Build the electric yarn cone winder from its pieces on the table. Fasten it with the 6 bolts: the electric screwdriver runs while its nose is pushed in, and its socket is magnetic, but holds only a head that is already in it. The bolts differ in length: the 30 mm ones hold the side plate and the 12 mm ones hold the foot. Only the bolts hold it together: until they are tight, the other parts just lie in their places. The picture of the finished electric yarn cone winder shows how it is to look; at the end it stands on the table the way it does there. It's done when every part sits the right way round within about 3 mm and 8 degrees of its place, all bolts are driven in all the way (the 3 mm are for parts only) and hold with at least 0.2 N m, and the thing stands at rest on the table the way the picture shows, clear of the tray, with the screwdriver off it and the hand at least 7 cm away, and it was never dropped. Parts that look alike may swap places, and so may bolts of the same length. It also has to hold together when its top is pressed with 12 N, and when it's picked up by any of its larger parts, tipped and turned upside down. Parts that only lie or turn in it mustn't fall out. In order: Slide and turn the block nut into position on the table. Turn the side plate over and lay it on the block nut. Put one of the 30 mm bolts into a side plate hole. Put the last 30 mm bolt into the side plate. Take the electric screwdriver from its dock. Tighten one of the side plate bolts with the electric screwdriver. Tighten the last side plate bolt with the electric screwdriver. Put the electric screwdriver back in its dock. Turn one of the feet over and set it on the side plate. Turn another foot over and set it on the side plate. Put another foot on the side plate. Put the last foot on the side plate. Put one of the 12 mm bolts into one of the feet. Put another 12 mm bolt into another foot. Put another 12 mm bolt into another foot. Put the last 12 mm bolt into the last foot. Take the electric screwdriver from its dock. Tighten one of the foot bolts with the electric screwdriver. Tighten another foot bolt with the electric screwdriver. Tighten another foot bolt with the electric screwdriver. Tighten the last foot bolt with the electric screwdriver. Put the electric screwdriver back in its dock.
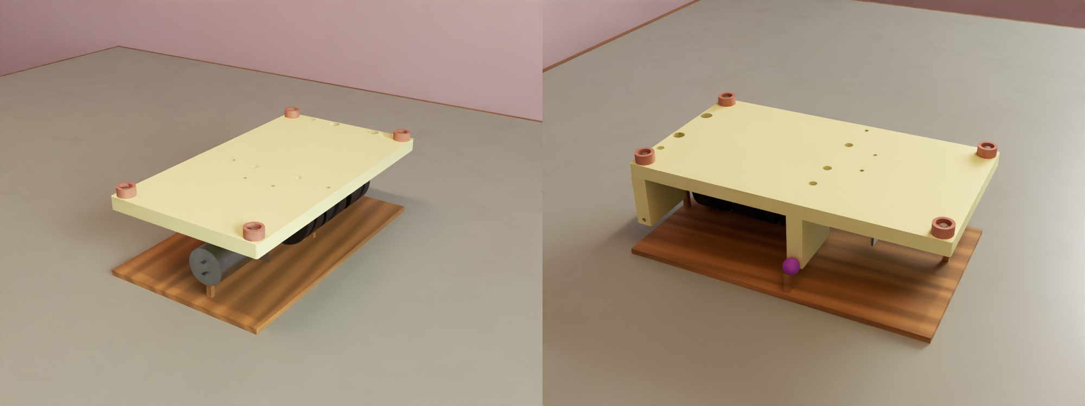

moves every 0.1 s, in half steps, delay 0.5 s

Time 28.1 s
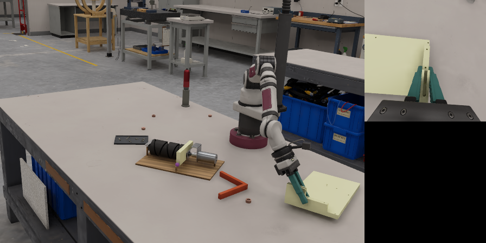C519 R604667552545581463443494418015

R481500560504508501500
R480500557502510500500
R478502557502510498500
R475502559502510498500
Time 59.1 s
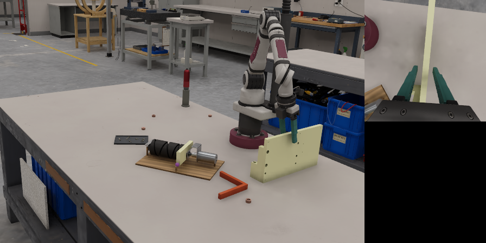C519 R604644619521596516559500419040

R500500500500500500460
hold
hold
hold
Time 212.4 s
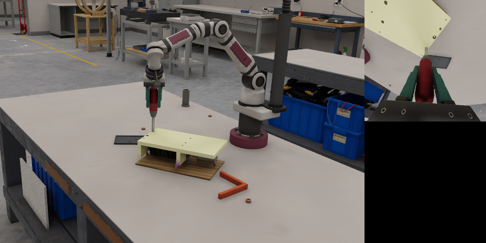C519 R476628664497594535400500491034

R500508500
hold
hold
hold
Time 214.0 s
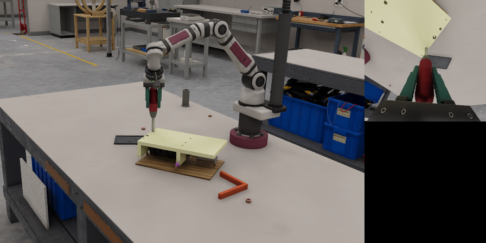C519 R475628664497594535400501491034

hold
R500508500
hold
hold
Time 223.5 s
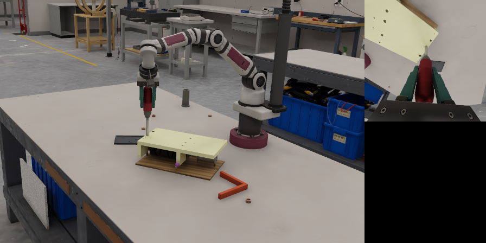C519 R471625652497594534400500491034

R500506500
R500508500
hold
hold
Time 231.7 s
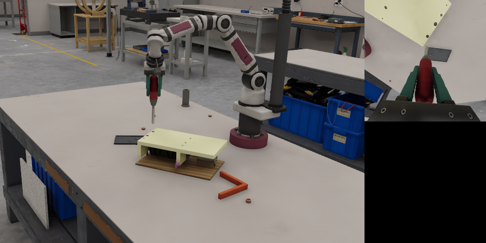C519 R476618679496594533400500491033

R524498606
R526498606
R525498608
R523498610
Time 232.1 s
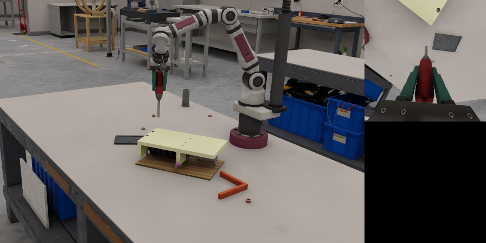C519 R481618701497594533400500491033

R521500607
R522500605
R522498605
R524496606
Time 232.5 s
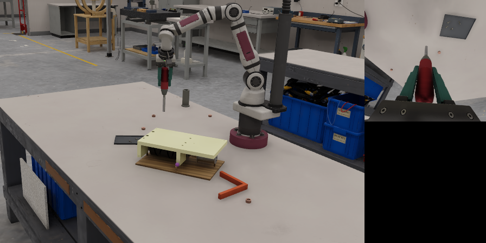C519 R486619722497594533400500491034

R523496608
R521498609
R521498609
R523498608504500501500
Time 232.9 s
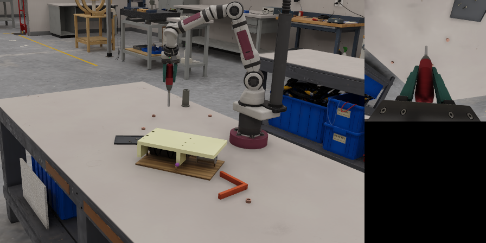C519 R490619744497594533400500491034

R525500608
R526500606
R524498606
R522496605
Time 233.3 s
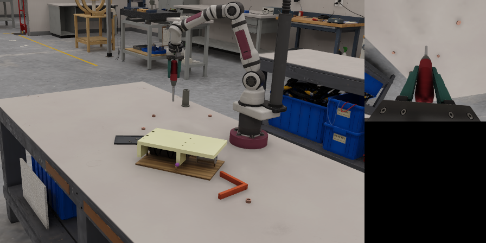C519 R495619766497595532400500491034

R524496606
R523496608
R521496611
R521498611
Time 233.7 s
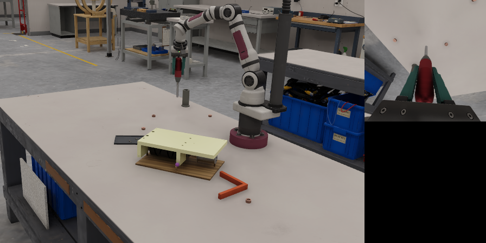C519 R500619787497594533400500491034

R521500607
R520500601
R517500586
R511498573
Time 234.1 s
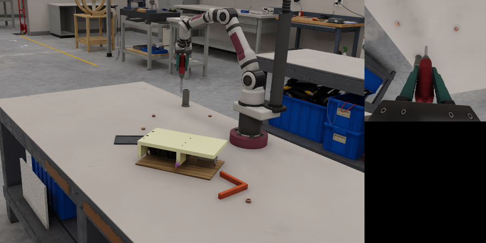C519 R505619809497594533400500491034

R506498548
R502498521
hold
hold
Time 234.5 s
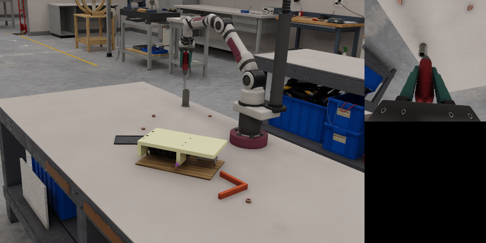C519 R509619830497594533400500491034

hold
hold
R500500500
R502508500
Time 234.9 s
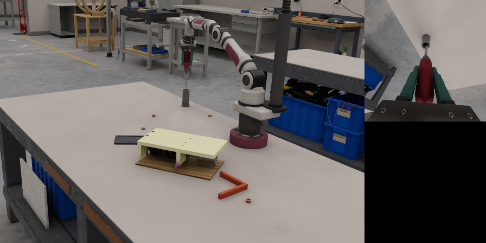C519 R511619838497594534400500491034

R502518500
R502532500
R502544500
R502556500
R502560498
R502558498
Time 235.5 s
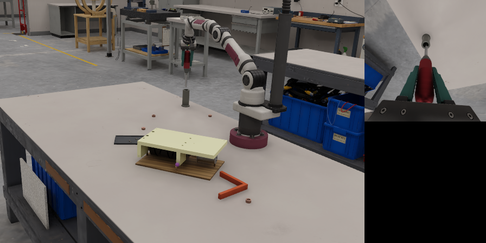C519 R511620838497594534400500491033

R500548498
R500536498
R500522500
hold
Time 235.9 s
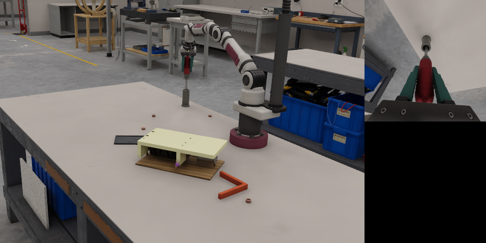C519 R511631838497594534400500491033

R500500500
hold
hold
hold
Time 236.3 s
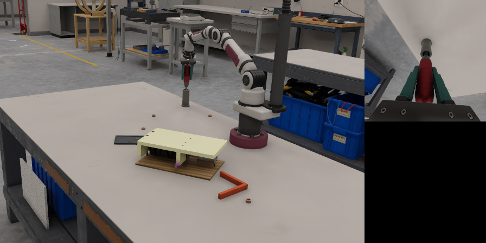C519 R511640838497594534400500491033

R500502500
R500506500
R500512500
R500516500
R500516500
R500514498
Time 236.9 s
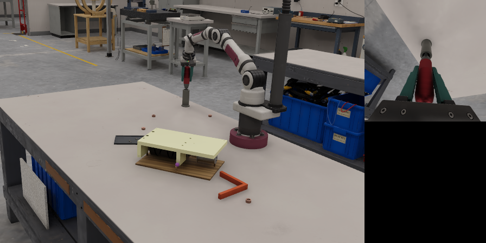C519 R511641838497594534400500491033

R500508498
hold
hold
hold
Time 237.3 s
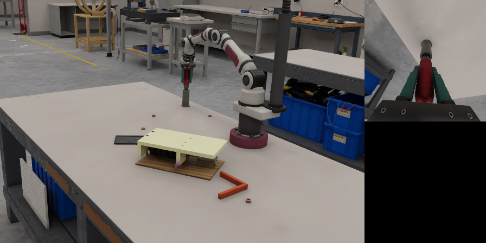C519 R511644838497594534400500491033

hold
R502500500500500500523
hold
hold
R500500500
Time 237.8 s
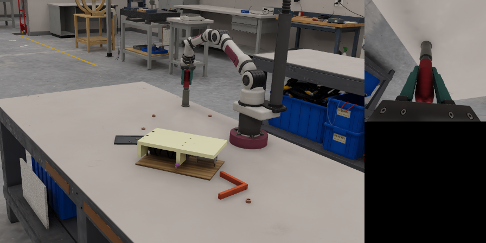C519 R511646838496594534400500491033

hold
hold
hold
hold
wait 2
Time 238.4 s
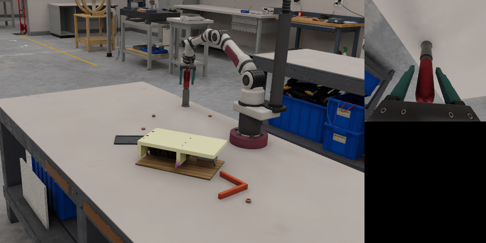C519 R511646838496594534400500491056

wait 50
R500486500
R498462500
R498438500
R500420498
R503412496
R507414497498500498500
R514428490494496497500
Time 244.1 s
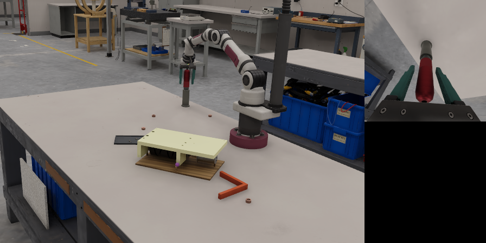C519 R511642838496594534400500491056

R524448478491492496500
R535472462486488498500
R548498446483486495500
R556524437481484494478
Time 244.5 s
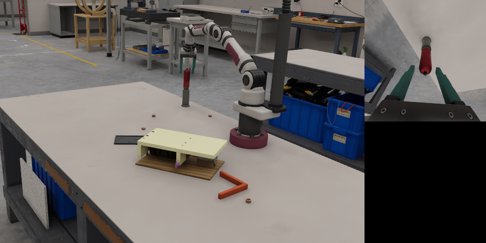C519 R512625838497594534400500491056

R557546429481484494500
R554560428483486495500
R547570429485488495500
R543578430487490496500
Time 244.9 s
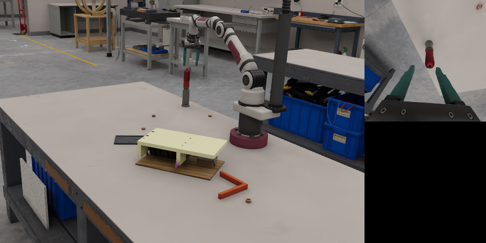C519 R519618831496597525401501483056

R541582432487492496500
R538584436487492496500
R538584438489492496500
R537584440491492496500
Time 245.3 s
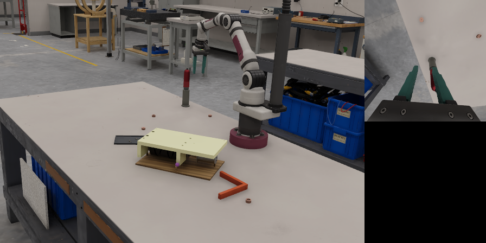C519 R529629816497599514404501472034

R533584441490492498500
R526582448492494499500
R520576459494496497500
R515564472496498497500
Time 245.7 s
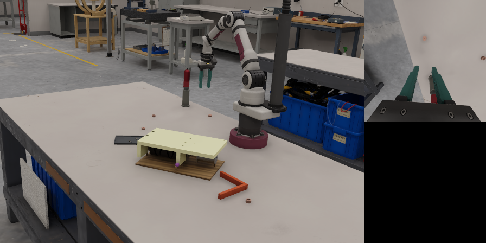C519 R537646803498600506406501467034

R509550483496498499500
R505534493
hold
hold
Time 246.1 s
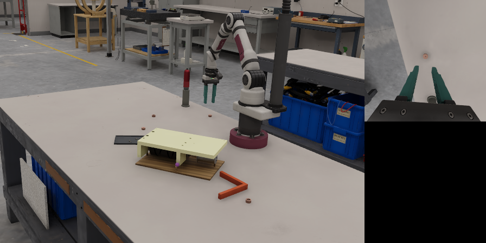C519 R543665792500600501407500462034

hold
hold
hold
R500504500504500501500
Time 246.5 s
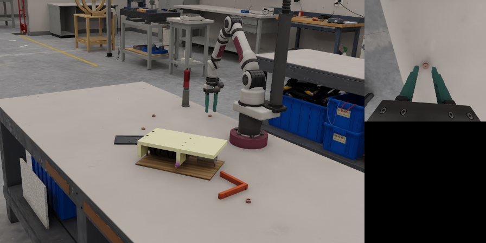C519 R544671790500600499408500461034

R500510500508500503500
R498516500513500506500
R498518500517500507500
R498518500517500507500
R500516498515500507500
R500512498511500504500
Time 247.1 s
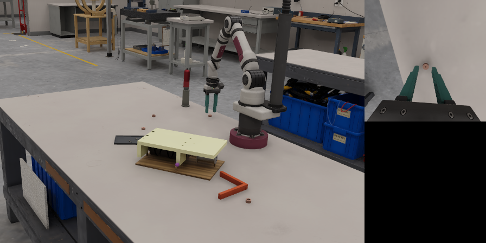C519 R544672790499600502408500461034

hold
hold
hold
hold
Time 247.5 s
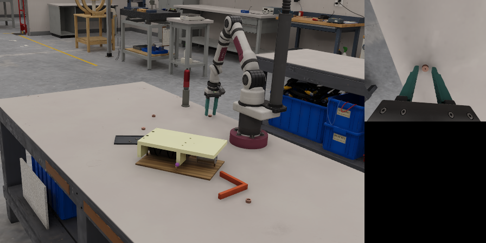C519 R544676790494599513408500461034

R500500500500500500466
hold
hold
hold
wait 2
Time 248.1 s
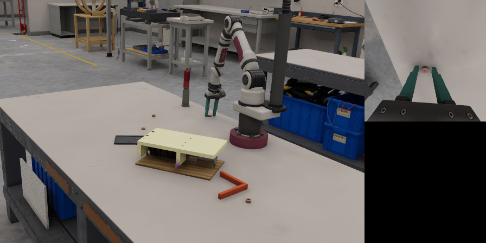C519 R544676790493598516408500461034

hold
hold
hold
hold
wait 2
